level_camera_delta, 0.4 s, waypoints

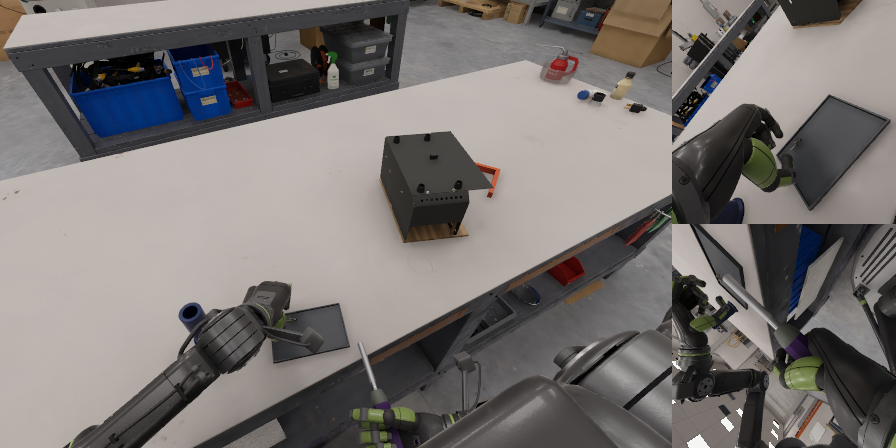R 24 540 102, -88 -45 -12, -46 87 15, 0, tips 35 64 103, 20 39 66, 5 37 67, -9 32 64, -23 35 64. L -105 577 296, 2 99 11, -12 11 -99, 15, tips 17 -26 106, 17 -68 108, 6 -44 74, -10 -40 66, -21 -39 60. Base. Head -26 46. Camera 605, 0 72 69, 100 0 0

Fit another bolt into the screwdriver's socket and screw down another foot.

R504508490504496494500t499501500i501507490m499509491r499510487l500505481 L500500500500500500500t500500500i500499499m500500500r500500500l500500499 B500500500 E501500
